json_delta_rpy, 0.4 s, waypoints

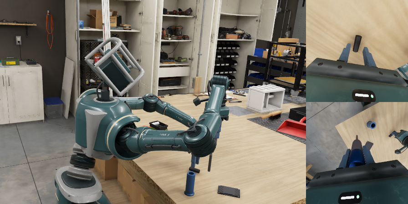R 370 -339 347, 0 0 -100, 18 98 0, 35. L 514 -69 49, -1 0 -100, -88 -47 0, 38. Base. Camera -424 -1199 795, 48 83 -28, 87 -49 6

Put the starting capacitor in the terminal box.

{"right": {"position": {"x": -0.2, "y": 0.2, "z": 1.2}, "grip": 0.00}, "left": {"position": {"x": 0.1, "y": 0.1, "z": -9.0}, "rotation": {"roll": 0.0, "pitch": 0.0, "yaw": 0.5}}}
